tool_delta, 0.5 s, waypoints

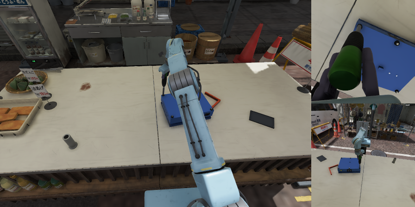R 70 542 781, -16 98 14, 66 0 75, 31. Base. Camera 802, 0 72 70, 100 0 0

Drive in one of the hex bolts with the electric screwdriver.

R501502504498499500470 B500500500
